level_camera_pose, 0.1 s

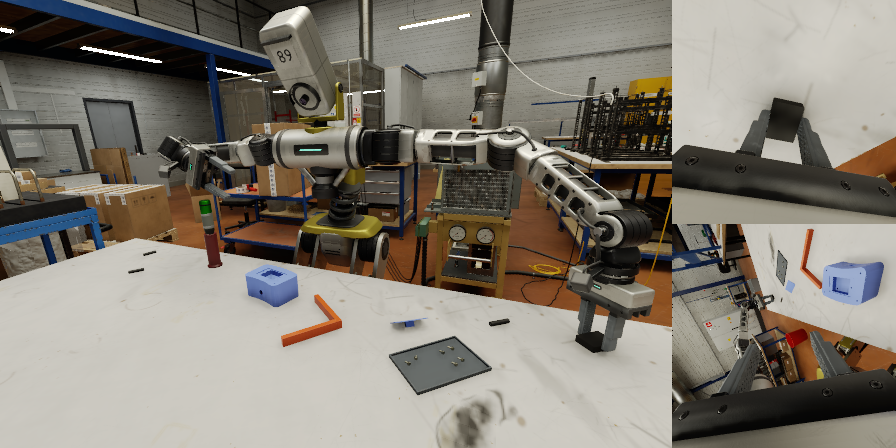R -294 115 826, 81 43 -40, -38 90 21, 65. L 467 385 500, 0 100 0, -19 0 98, 36. Base. Camera 406, -1 28 96, 100 5 0
R426529457581543460462590521065 L617596375500600500481500598036 B500500500

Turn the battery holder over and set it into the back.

R431531453583545467466588534066 L616592376501600500479500598026
